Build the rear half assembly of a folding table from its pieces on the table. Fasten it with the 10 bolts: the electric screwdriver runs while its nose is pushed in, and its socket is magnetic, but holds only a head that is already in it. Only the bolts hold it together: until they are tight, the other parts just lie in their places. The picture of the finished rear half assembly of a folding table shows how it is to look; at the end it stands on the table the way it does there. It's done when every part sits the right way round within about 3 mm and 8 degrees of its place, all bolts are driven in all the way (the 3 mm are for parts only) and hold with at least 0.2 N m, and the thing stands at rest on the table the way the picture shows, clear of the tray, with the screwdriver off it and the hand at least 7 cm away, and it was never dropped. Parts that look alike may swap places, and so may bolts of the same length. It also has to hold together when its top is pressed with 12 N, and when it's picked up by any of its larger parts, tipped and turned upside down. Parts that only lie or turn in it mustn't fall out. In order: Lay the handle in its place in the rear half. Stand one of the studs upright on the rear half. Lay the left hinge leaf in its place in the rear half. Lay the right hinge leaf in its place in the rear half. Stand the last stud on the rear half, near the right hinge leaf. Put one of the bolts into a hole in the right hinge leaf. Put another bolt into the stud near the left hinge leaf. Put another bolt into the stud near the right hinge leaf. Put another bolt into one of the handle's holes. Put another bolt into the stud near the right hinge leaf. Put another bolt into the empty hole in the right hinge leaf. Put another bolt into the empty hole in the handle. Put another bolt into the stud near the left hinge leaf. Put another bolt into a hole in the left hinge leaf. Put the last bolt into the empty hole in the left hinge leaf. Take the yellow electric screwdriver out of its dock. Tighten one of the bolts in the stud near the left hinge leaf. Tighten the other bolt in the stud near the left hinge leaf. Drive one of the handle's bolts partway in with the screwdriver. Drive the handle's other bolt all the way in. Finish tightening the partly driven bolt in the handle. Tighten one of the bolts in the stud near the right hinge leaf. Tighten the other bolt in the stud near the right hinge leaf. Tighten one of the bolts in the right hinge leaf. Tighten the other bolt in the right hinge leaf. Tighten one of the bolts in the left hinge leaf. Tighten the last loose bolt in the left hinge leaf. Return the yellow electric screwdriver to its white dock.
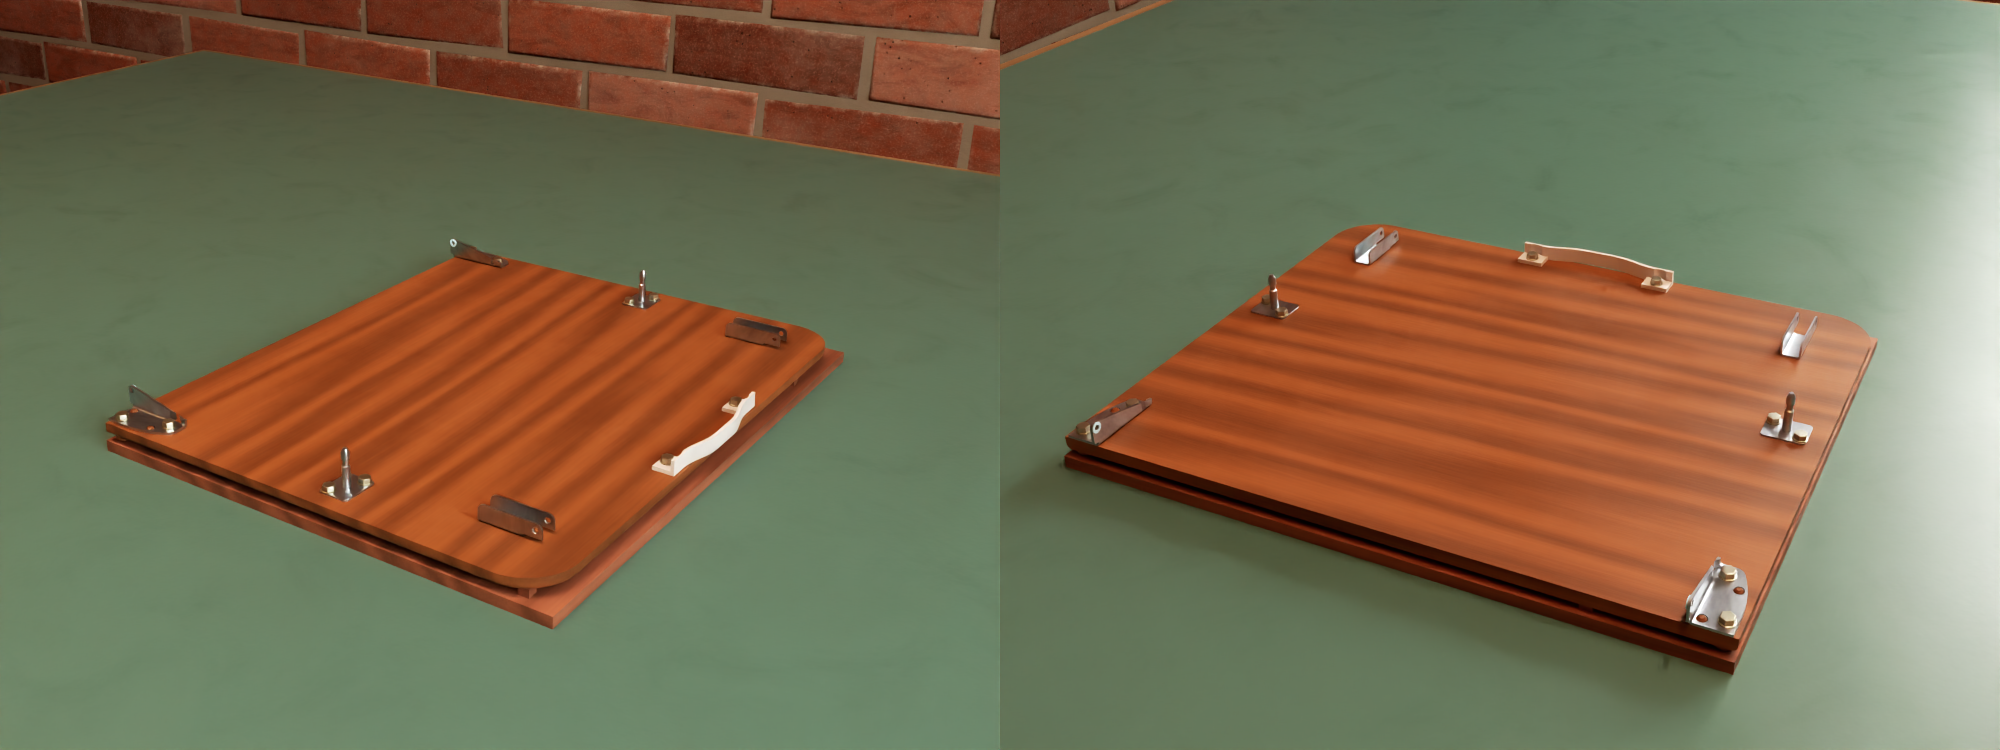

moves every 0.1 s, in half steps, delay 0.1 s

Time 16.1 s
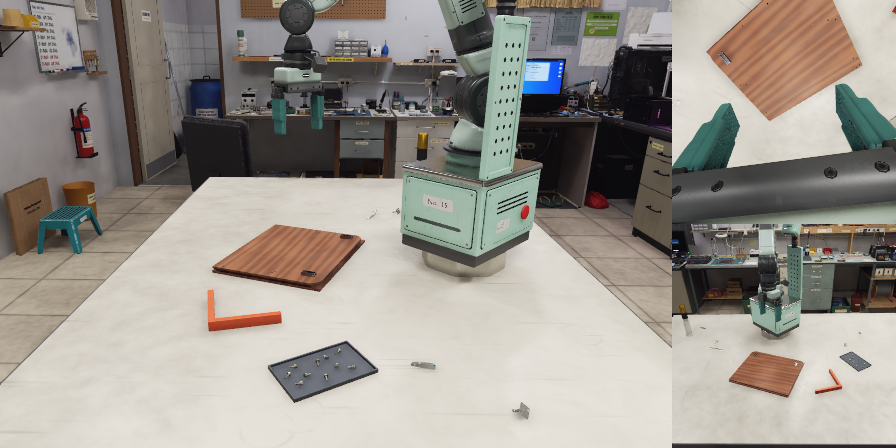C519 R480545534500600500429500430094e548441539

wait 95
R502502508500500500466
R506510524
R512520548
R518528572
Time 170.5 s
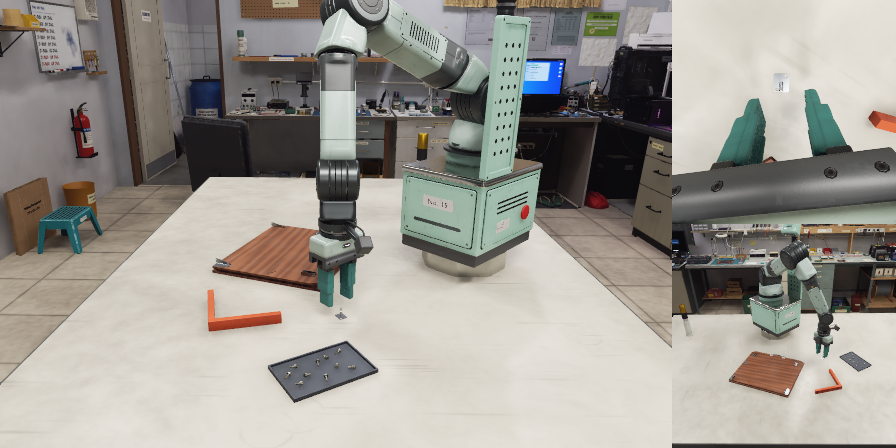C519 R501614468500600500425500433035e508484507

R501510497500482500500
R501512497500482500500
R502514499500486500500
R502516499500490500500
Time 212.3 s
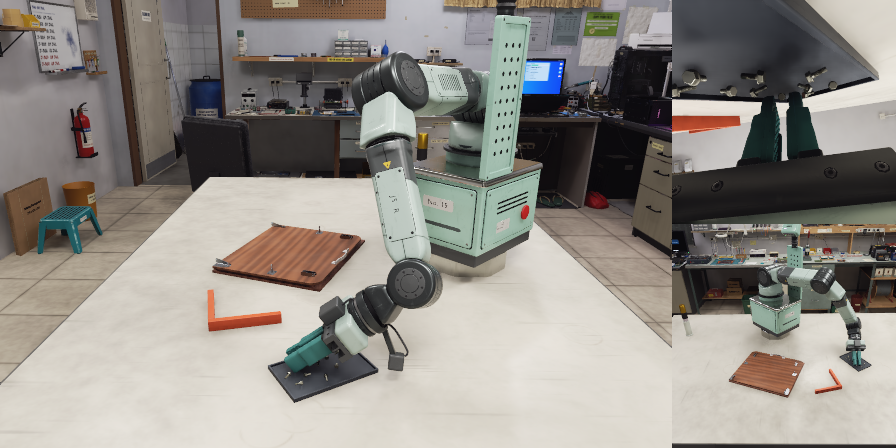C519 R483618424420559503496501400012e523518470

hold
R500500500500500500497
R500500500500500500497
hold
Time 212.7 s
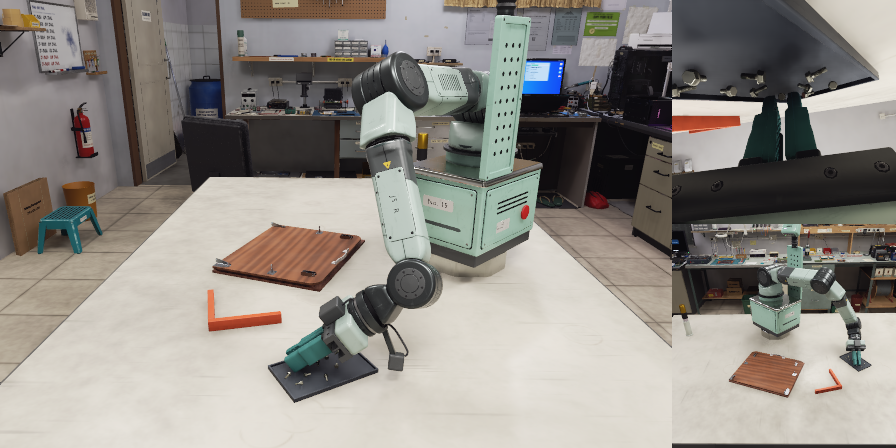C519 R483618424420559503496501400007e523518470

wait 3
R500500500500500500496
R500500500500500500497
hold
hold
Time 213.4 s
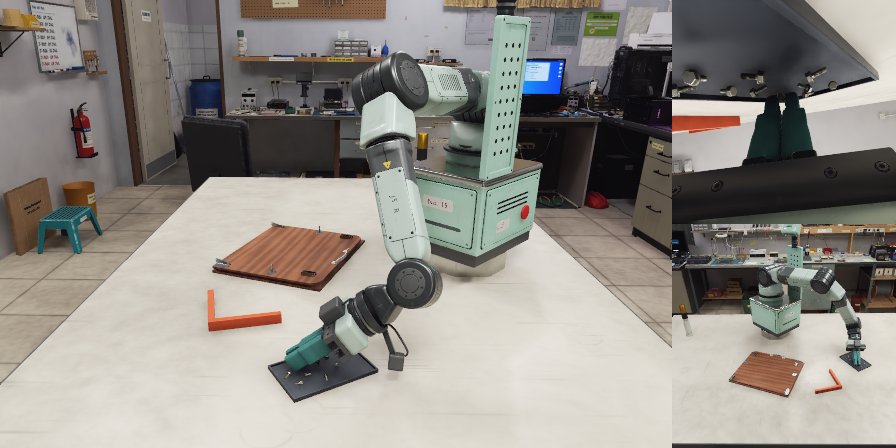C519 R483618424420559503496501400006e523518470

R500500500500500500508
hold
hold
hold
R500500500500500500508
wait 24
R500498500
R500486500498500496500
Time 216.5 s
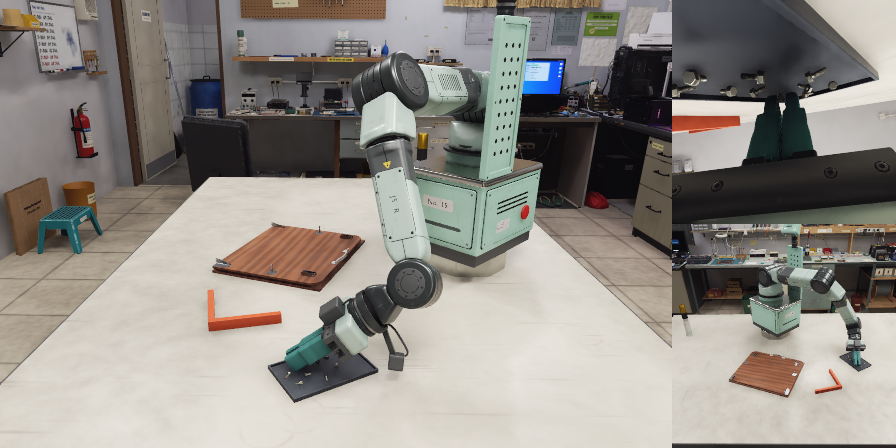C519 R483618424420559503496501400007e523518470

R500474500500500491500
R498472501501500481500
R498478501500500470500
R498484501497500465500
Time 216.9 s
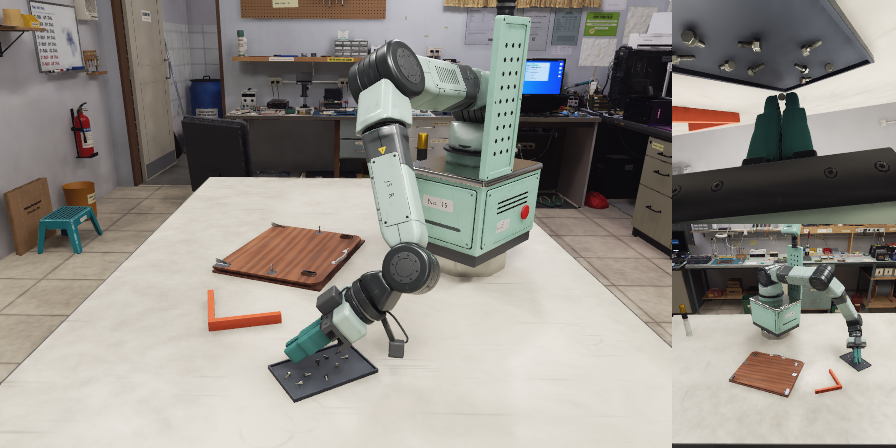C519 R483614424423563503497500400007e520512473

R496482500498498462500
R493480504498498462500
R491482509498496462500e457484559
R484484525500488466500
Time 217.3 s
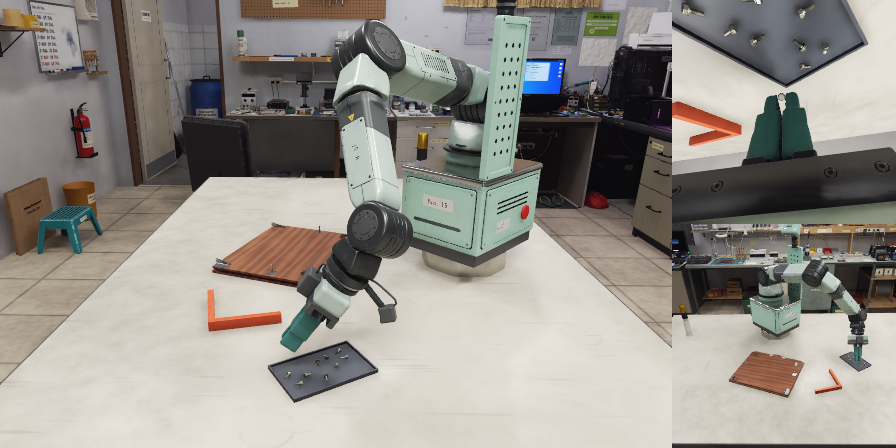C519 R482610425444583502497500400007e513505483

R474486541501482468500
R466490555501476472500
R458492566503472476500
R456494571505468479500
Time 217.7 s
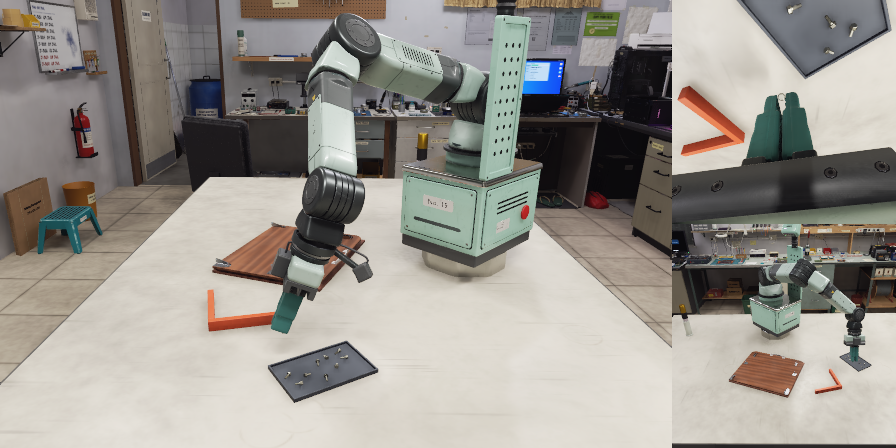C519 R478607431464593497507500400007e503502499

R457496573505468479500e464512590
R458498575506468481500
R456500575508468480500
R456502575510468481500
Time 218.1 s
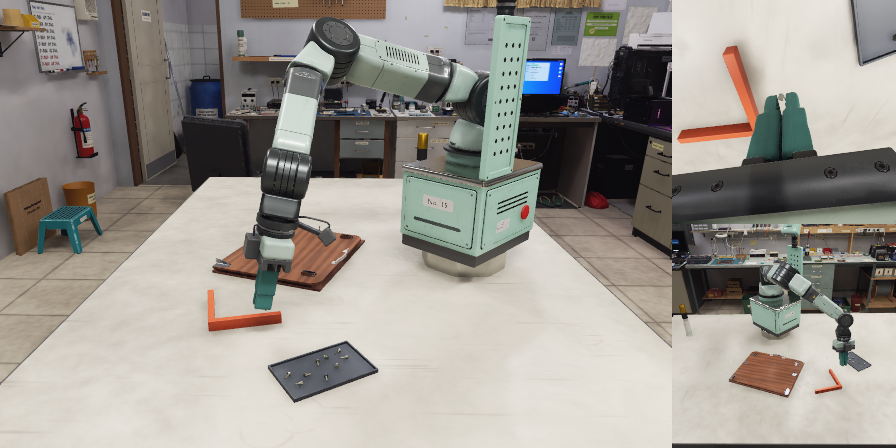C519 R469606447480598494530500405007e496503518

R455502576510468481500e482534560
R456502578510468481500
R456504578511468483500
R457504577512468484500
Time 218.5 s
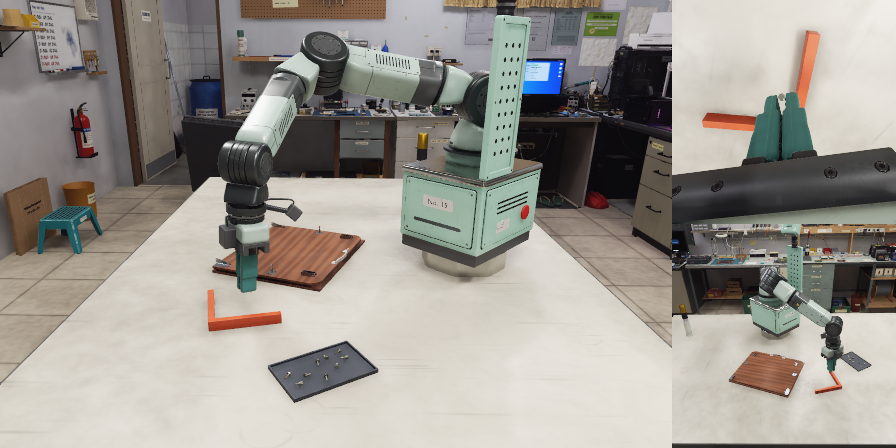C519 R459606466498600498554500416007e492510531

R456506578515468485500e493532517
R453506582517468484500
R455508581518468486500
R454508579517468489500
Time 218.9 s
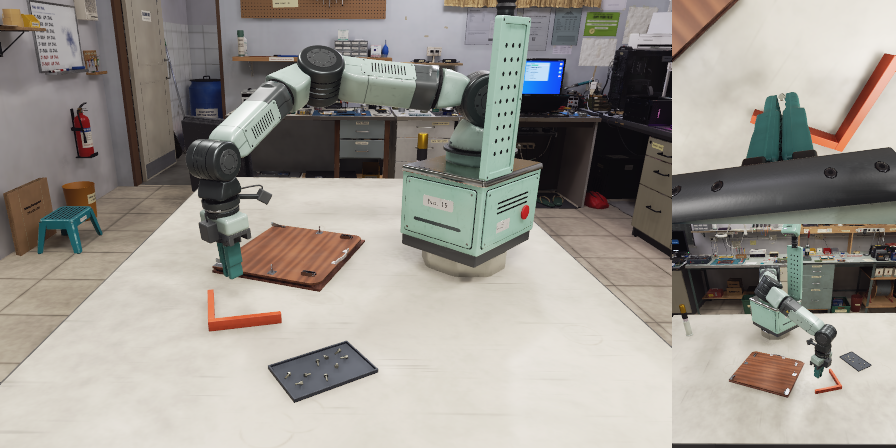C519 R449607483509599509572499431007e491516536

R452508580517468489500
R453510577518470491500
R457510568519472492500
R462510561517474493500
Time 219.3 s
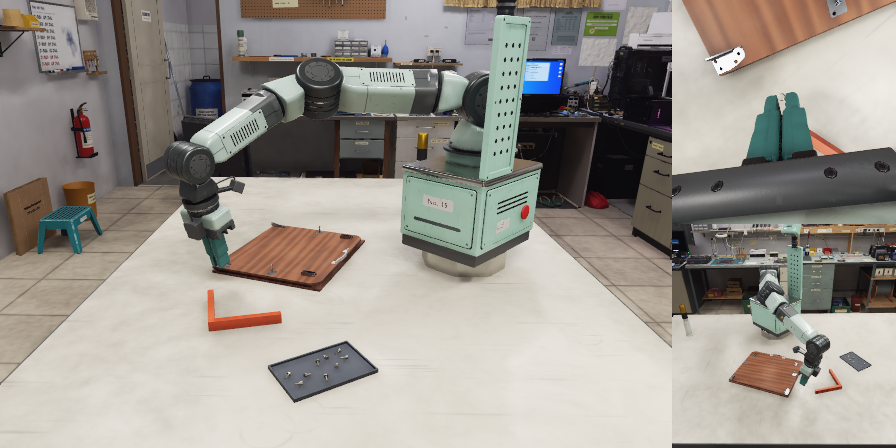C519 R439609500515596523586499449007e490523533

R467506549513480495500
R478504535508486498500
R485504524506490499500
R492504511
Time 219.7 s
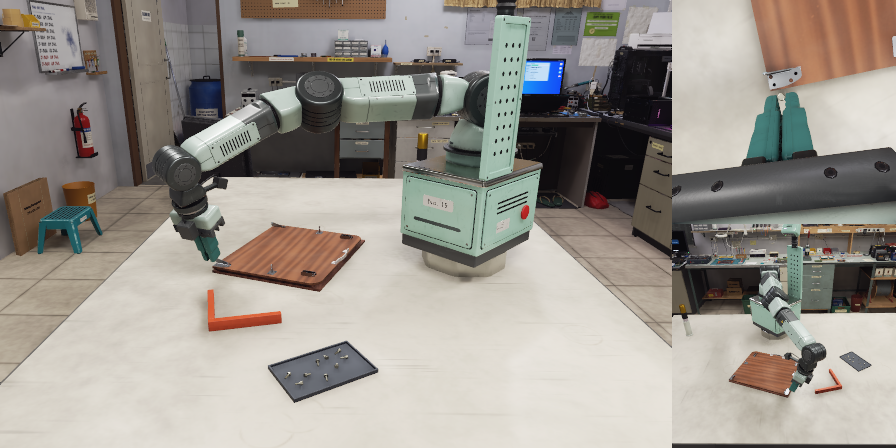C519 R432610511514593535593499463007e491529529

hold
hold
hold
hold
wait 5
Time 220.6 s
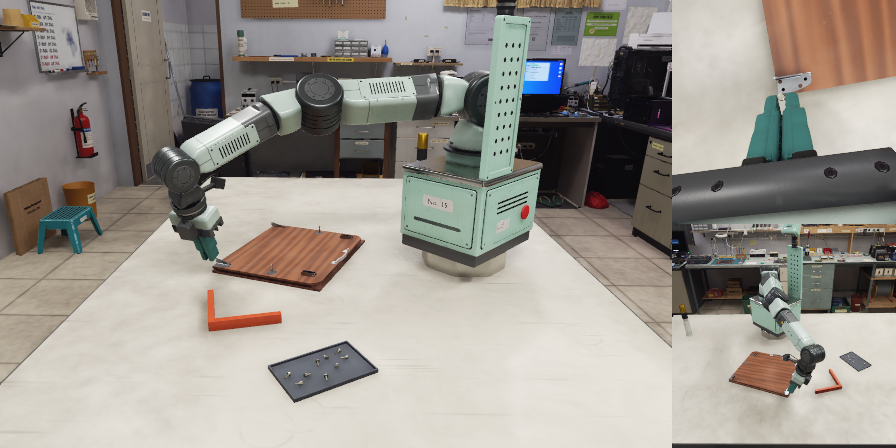C519 R431611512514592536594500465007e491530528

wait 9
R502512504
R505522509
R502524508
R500518504
R501512502
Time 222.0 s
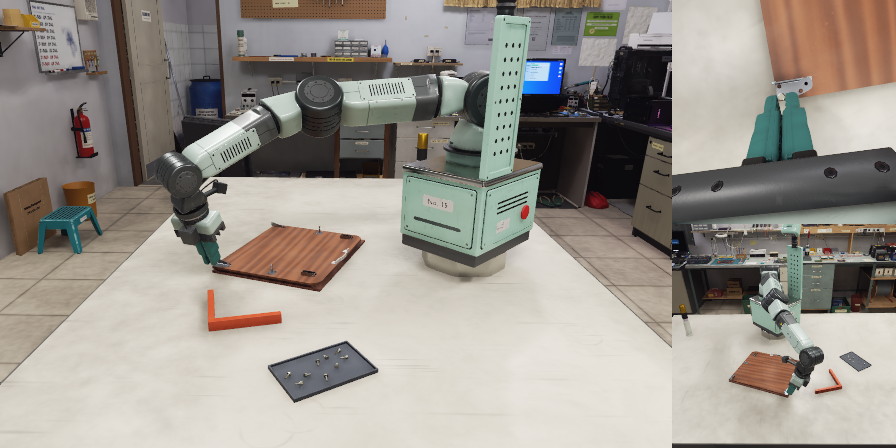C519 R432614513514592536594500465007e491531529

R500508500
hold
R500504500
R500502500
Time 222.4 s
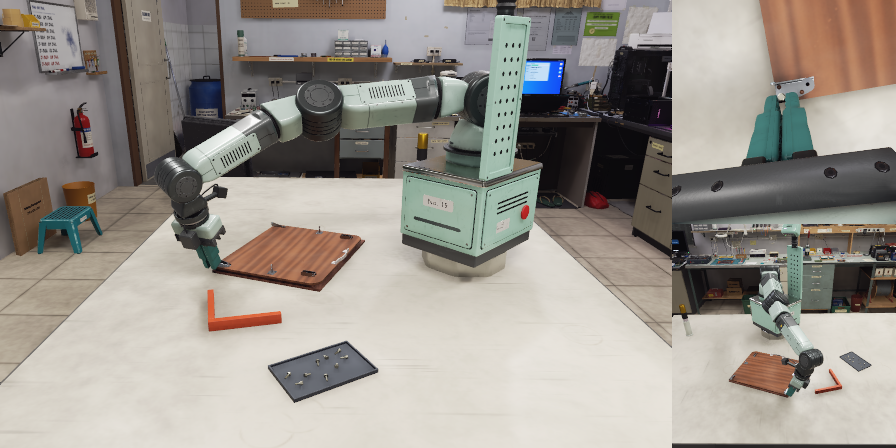C519 R432616514514592536594500465007e491533528

R500504500
hold
hold
hold
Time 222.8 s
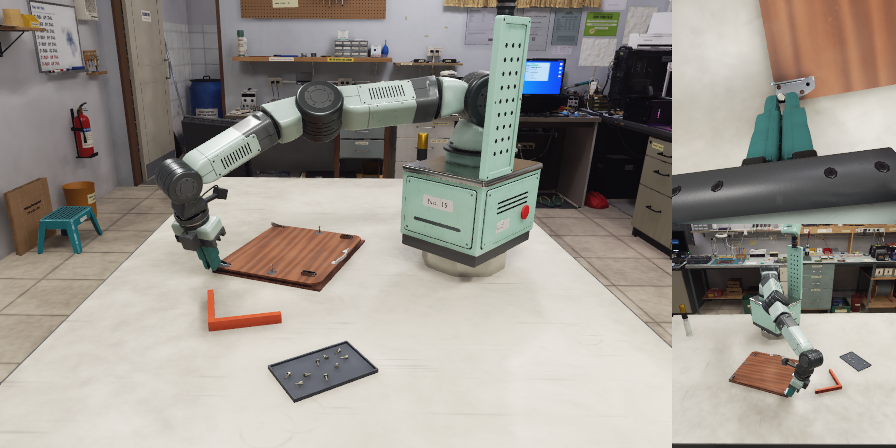C519 R432617514514592536594500465007e491533528

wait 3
Re502480478
hold
hold
R501502502
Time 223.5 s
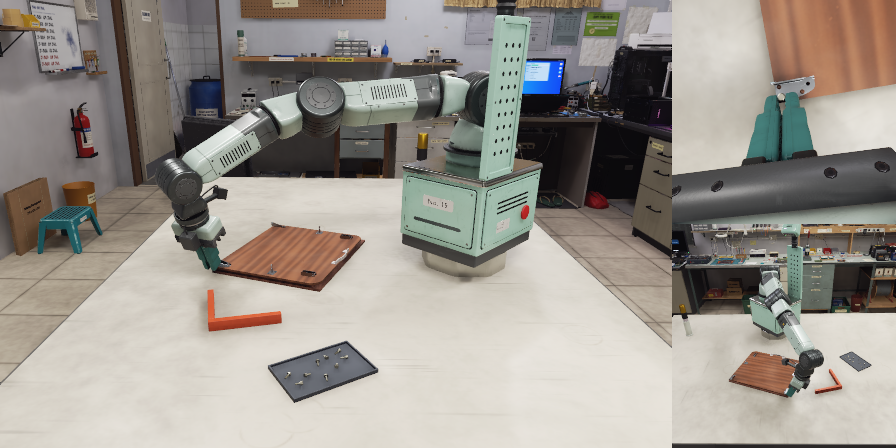C519 R432617514514592536594500465007e491531525

R500504500
hold
R500504500
R500502500
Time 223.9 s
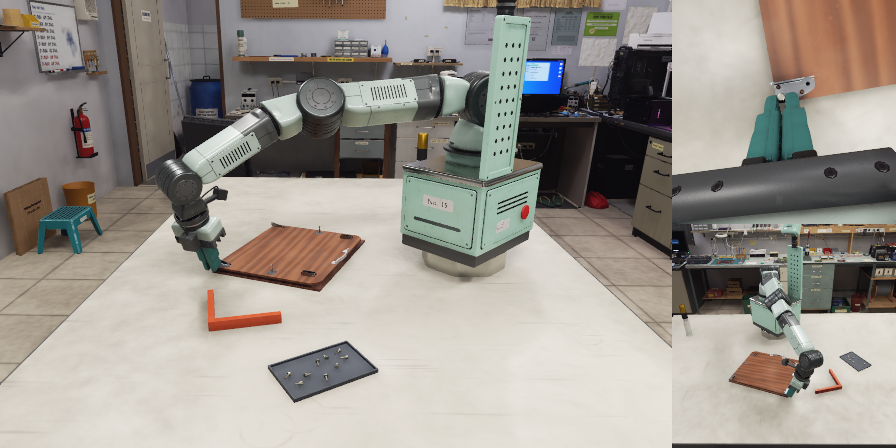C519 R432617514514592536594500465007e491531525

hold
hold
hold
Re501494493
hold
